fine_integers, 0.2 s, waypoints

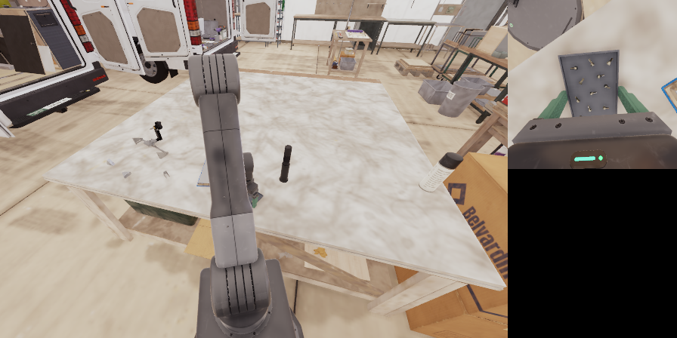R 472 -46 26, 1 0 -100, 73 69 0, 96. Base. Camera -85 -11 736, 72 -10 -68, -13 -99 0
47221,-4647,2563,12442,28788,14,9572,0,0,0

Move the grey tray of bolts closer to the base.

47229,-4207,2344,12259,28904,-52,8573,-5,13,4
